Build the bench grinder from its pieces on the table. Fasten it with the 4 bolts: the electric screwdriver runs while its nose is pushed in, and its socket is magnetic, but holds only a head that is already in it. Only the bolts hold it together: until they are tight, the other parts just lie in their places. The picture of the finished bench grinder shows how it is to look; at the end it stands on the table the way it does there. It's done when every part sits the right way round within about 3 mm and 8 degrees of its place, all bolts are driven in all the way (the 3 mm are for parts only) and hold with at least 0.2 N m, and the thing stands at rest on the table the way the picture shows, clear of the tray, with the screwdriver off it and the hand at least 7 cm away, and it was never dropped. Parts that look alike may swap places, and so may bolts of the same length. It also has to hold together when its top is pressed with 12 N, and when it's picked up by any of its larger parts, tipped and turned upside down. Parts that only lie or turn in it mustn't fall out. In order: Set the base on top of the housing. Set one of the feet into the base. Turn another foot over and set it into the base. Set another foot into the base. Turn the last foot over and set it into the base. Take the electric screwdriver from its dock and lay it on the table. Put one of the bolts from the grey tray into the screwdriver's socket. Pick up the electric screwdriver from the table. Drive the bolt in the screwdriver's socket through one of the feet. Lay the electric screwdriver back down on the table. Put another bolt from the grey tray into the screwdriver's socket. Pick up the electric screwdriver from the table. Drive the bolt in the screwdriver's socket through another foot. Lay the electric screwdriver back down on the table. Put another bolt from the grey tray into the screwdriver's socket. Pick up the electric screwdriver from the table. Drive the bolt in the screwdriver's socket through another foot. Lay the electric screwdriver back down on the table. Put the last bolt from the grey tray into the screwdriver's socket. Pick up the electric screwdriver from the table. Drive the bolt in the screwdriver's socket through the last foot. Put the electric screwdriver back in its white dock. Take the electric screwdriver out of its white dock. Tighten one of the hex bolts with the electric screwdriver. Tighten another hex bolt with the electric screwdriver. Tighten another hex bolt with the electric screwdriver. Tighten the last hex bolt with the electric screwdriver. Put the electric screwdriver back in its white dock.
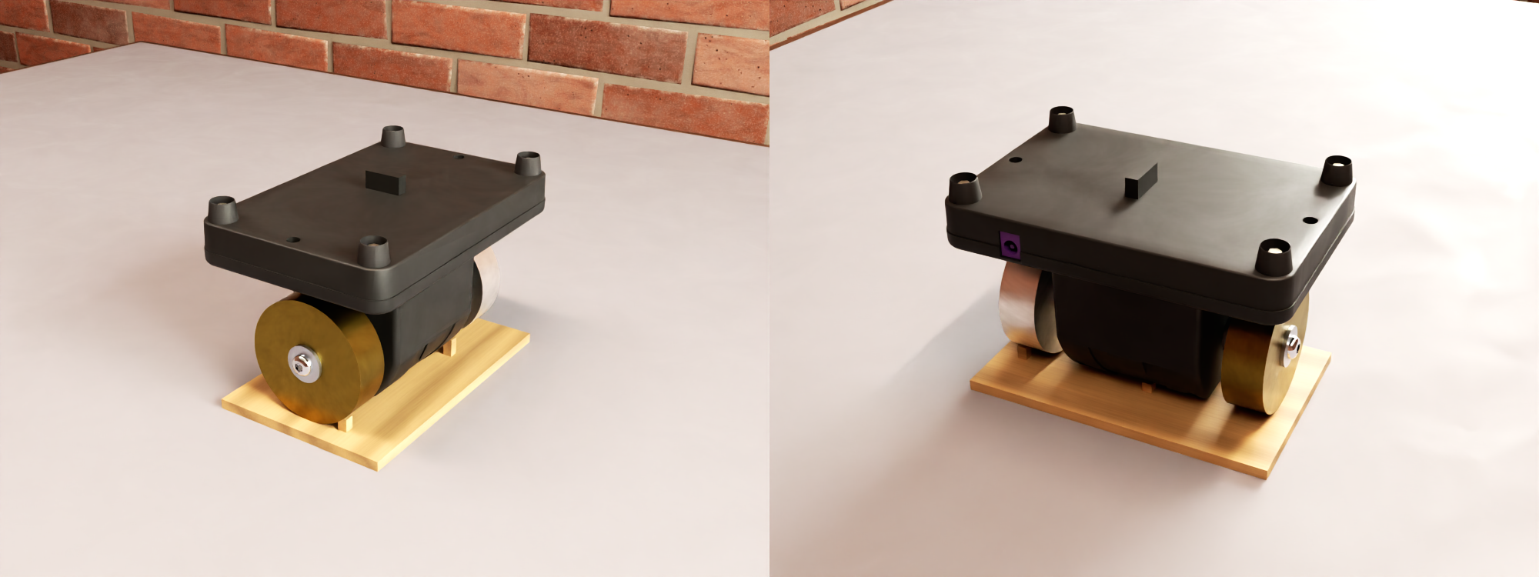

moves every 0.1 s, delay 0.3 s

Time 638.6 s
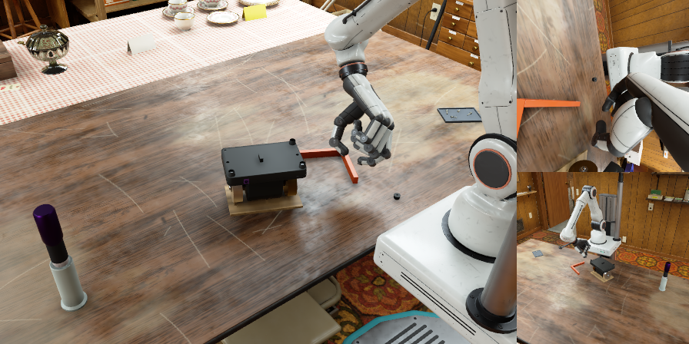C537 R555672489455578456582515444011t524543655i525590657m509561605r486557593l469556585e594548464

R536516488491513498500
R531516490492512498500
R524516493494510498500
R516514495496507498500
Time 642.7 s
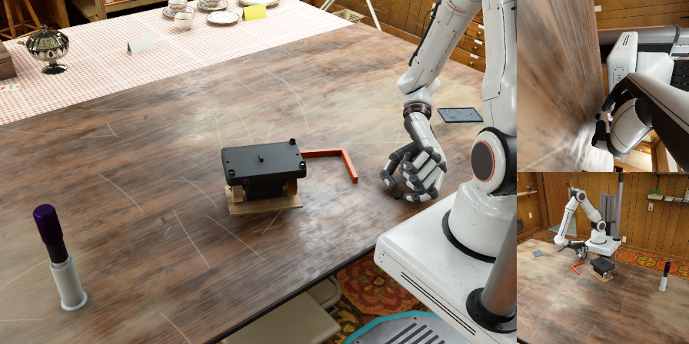C537 R581689480437564456557500418011t524543655i525590657m509561605r486557593l469556585e606555481

hold
Rt500506500i500495500
hold
Ri500494500
Rt500502500i501494500
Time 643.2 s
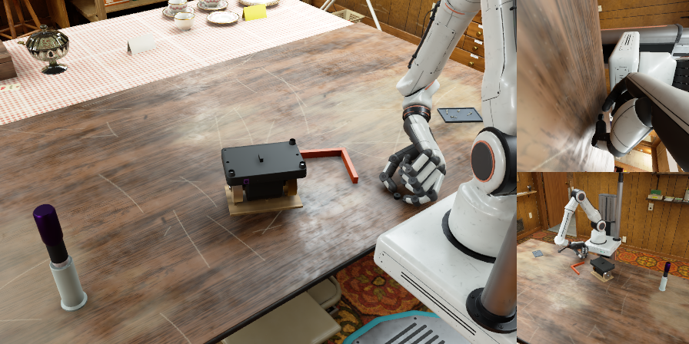C537 R581690479437565456557500418009t524545655i525589657m509561605r486557593l469556585e606556482

Ri501494499
Rt500502500i501494499
Rt500503500i500494500
Rt500500499i500499499
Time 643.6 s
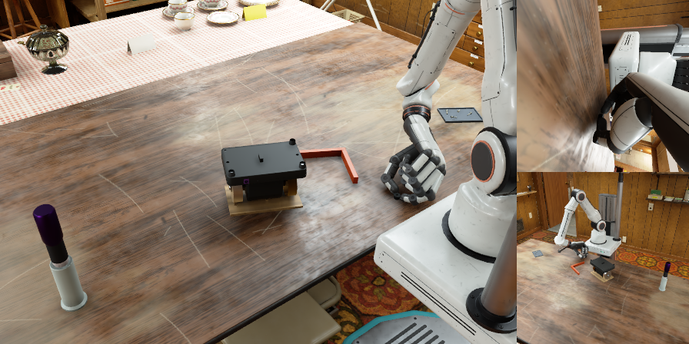C537 R581690479437565456557500418001t524550655i526582657m509561605r486557593l469556585e606555482

Rt501503498i501497498m500501497r500500497l501500497
Rm500500495r500500496l501501496
Rt501505498i501496498r500500496
Ri500496498m500500495r500500496l501501496
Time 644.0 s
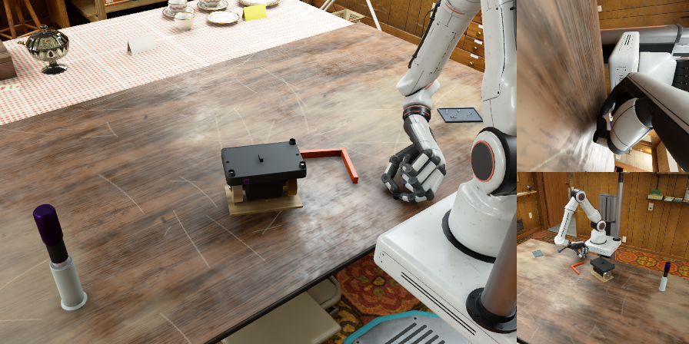C537 R581690480437565456557500418000t524549655i526580657m509561605r486557593l469556585e606555482

R501499500m500500496r500500496
R501497500m500500496r500501496l500501497
R500496500m500500496r499501496l500501497
R500495499m500501496l500501497
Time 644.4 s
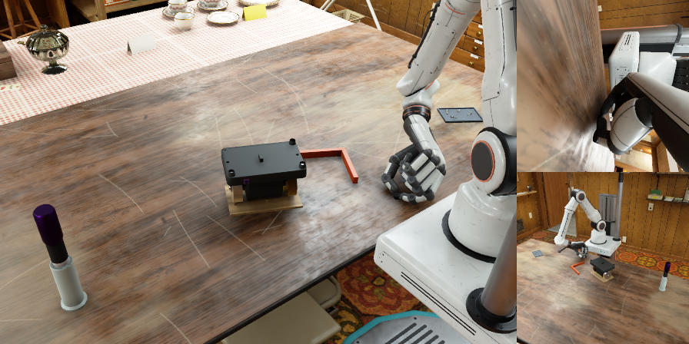C537 R581690480437565456557500418000t524550655i526580657m509562597r486557587l470557578e606555482

R501496499r499501497l500501497
Rm500501498r500502498
hold
hold
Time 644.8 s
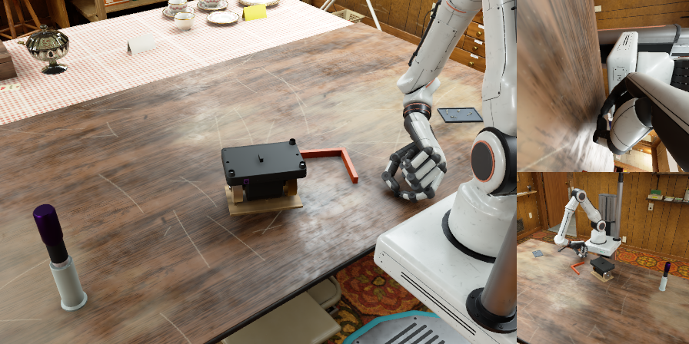C537 R581688480437565456557500418000t525550655i526580657m509562593r486558583l469558575e606555480

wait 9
Rt500504498
hold
hold
hold
hold
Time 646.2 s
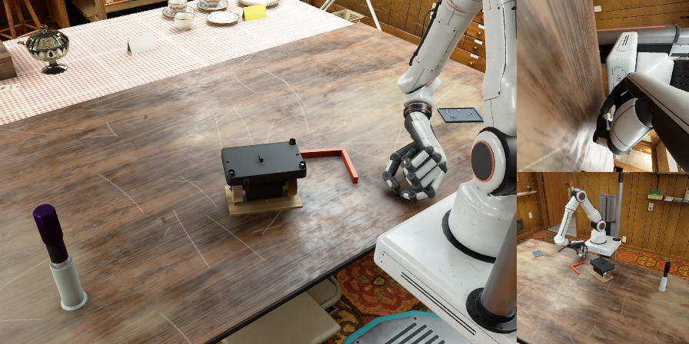C537 R581688480437565456557500418001t524550654i526580657m509563591r486560582l469559574e606555480

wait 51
R500498500500501499500
R500496500
R502494501500501497500
R503493502501502494500
R505493503502504490500
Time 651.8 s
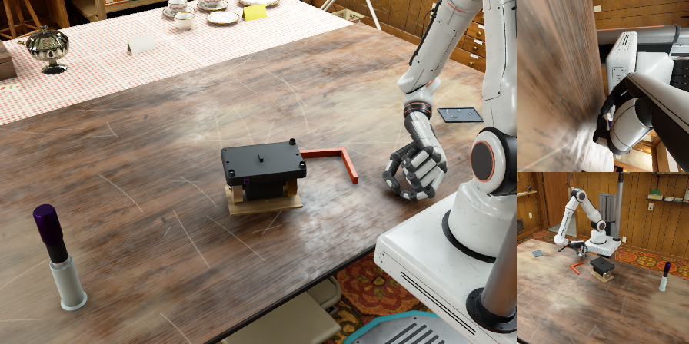C537 R581688480438565457557500418001t524550654i526580657m509563591r486560582l469559574e607554480

R507495504502505487500
R508497506502506486500
R508498506502507484500
R509498506502507483500
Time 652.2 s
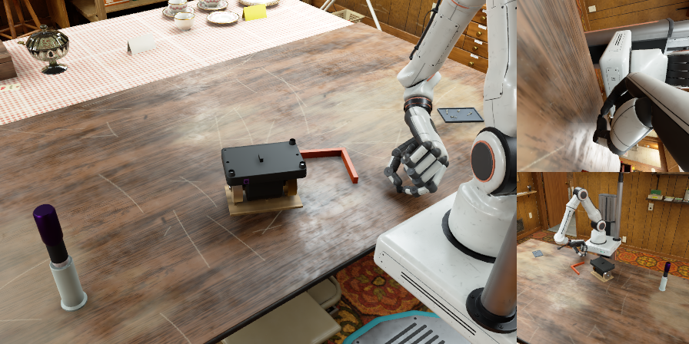C537 R583685481444573461552495415001t524550654i526580657m509563591r486560582l469559574e607551475

R508499506502507484500
R508499506502508484500
R508499507503508484500
R508499507503508485500
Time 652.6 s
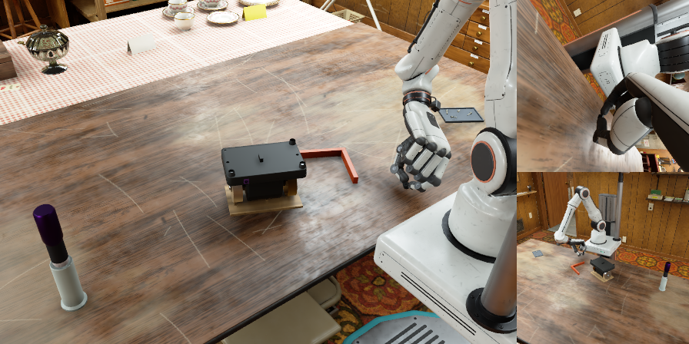C537 R587685484458585467542486410001t524550654i526580657m509563591r486560582l469559574e606550473

R508500506503508485500
R508500506503508484500
R507500507503509485500
R508500507503509485500
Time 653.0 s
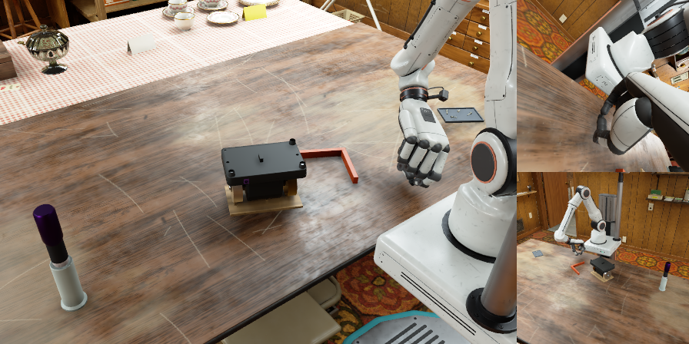C537 R593686488479595475524481405001t524550654i526580657m509563591r486560582l469559574e605549471

R508500506503509485500
R508500506503509485500
R508501506503510485500
R508501506504510485500
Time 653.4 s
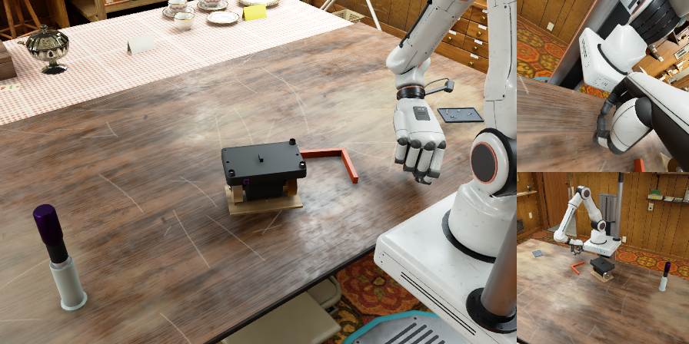C537 R597686491499598481506481402001t524550654i526580657m509563591r486560582l469559574e604550472

R509501507504510485500
R508501507504510486500
R508501507504510486500
R507502507504510487500
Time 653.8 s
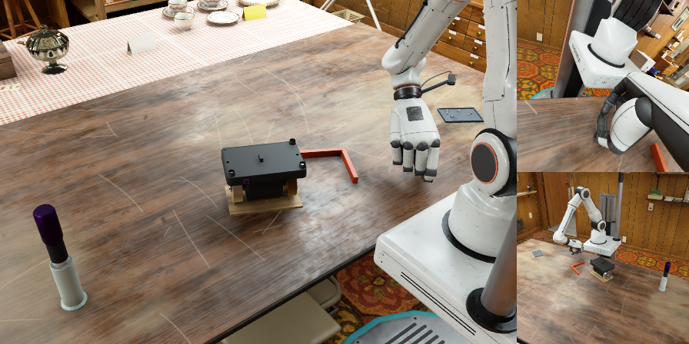C537 R601687494517597484490485402001t524550654i526580657m509563591r486560582l469559574e603551473

R507503506503510488500
R506503504503508491500t500504498
R504504503503505494500
R503504502502503496500
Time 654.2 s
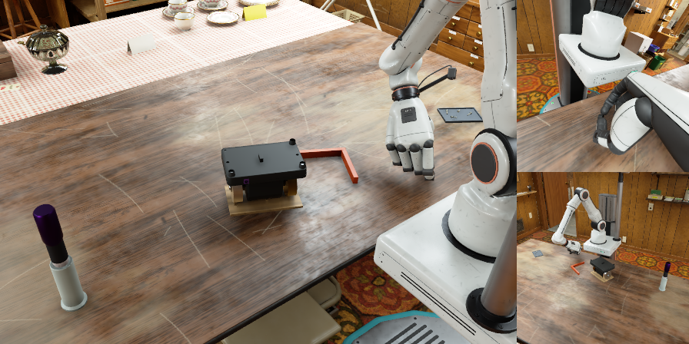C537 R606688498537592484470495405001t524550654i526580657m509563591r486560582l469559574e602553478

R502504501
hold
hold
hold
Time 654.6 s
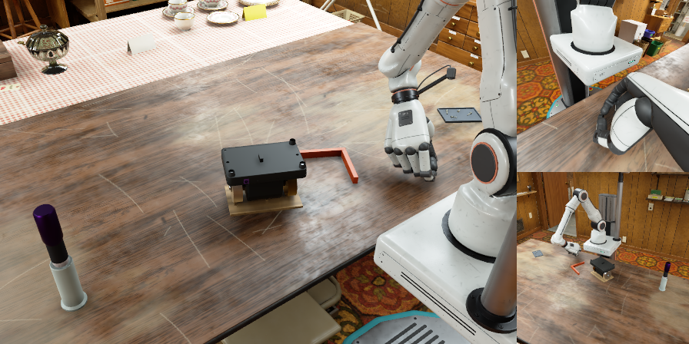C537 R608689499544588483462501407001t524550654i526580657m509563591r486560582l469559574e602554479

R500500499500500500500
hold
hold
R500499500
hold
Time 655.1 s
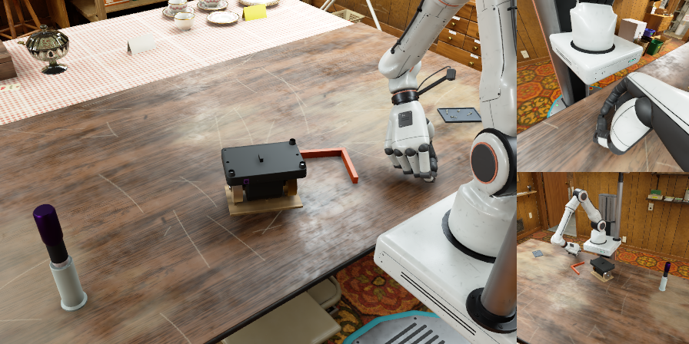C537 R608690499544588483462501407001t524550654i526580657m509563591r486560582l469559574e602554479

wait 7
R500501499
R500502499
R501503499
R501502500
R500502500
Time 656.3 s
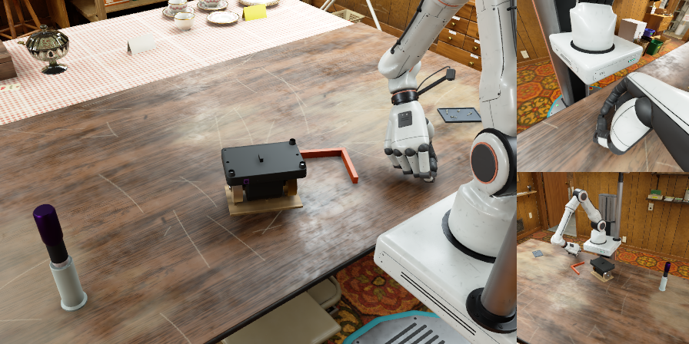C537 R608690499544588483462501407001t524550654i526580657m509563591r486560582l469559574e602555480

R500501500
hold
hold
hold
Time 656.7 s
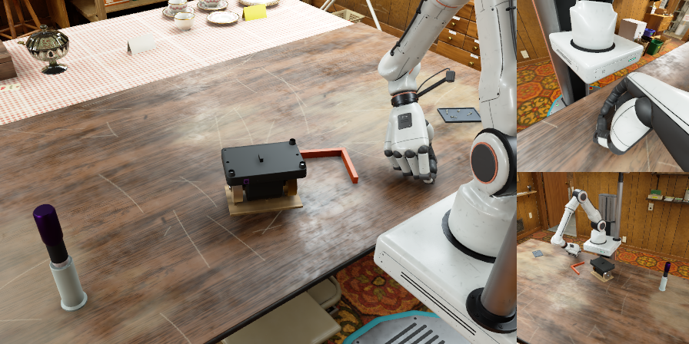C537 R608691499544588483462501407000t524550654i526580657m509563591r486560582l469559574e602555481

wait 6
Rt500503499i501497499
Rt500501500i500499500
Rt500499500i500501500
Rt500498500i500502500
Rt500497500i500503500
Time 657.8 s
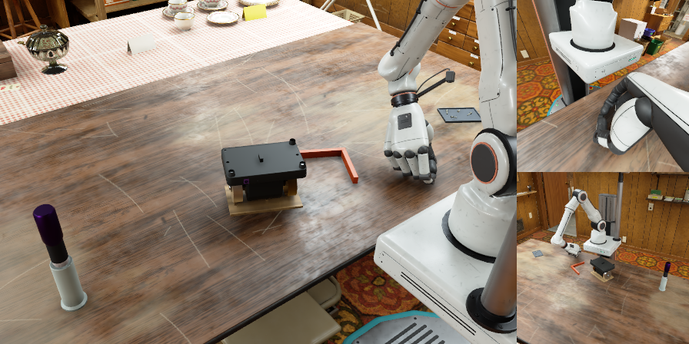C537 R608691499544588483462501407000t524550654i526580657m509563591r486560582l469559574e602555480

Rt500497500i499503500
Rt500496500i499506500m500499503r500499503l500499502
Rt500498500m500499508r500500505l501497504
Rt500500501m500499510r500499506l501497505
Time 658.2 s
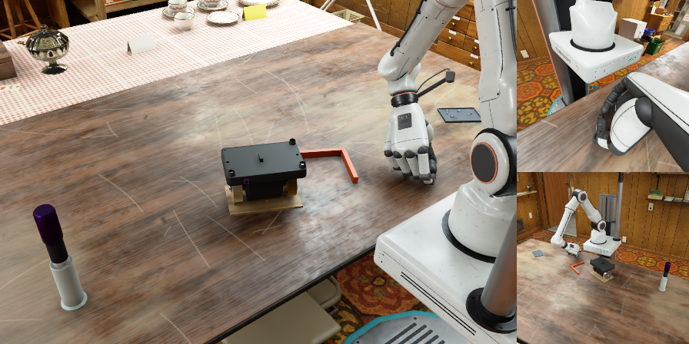C537 R608691499544588483462501407005t524547654i526583657m509563591r486560582l469559574e602555481

Rm500500508r500500505l501497504
Rt500501500m500500503l501498504
Rm500500503r500500503l500500502
Rr500500503l500500502
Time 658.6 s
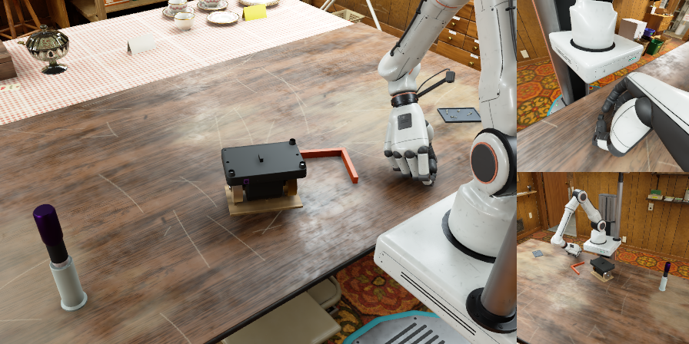C537 R608691499544588483462501407008t524545655i525588657m509562602r486559588l470555579e602555481

Rm500500503l500501502
Rr500499502
Rl500501502
Rr500499501
Rr500499501
hold
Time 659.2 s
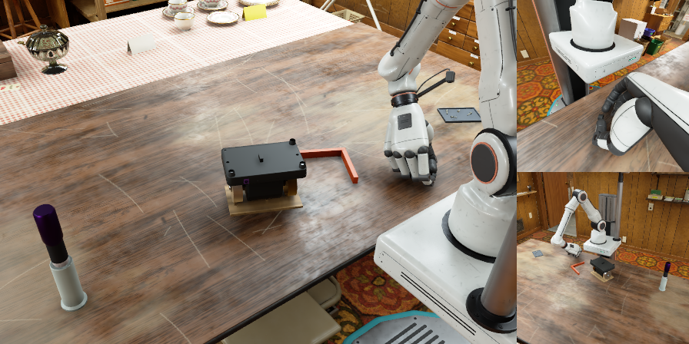C537 R608691499544588483462501407008t524546655i525588657m509561605r486558593l470555584e602555481

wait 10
R501499500501501502500
R501498500502502506500
R502497499503502511500
R504497499506503516500
R504497500508504519500
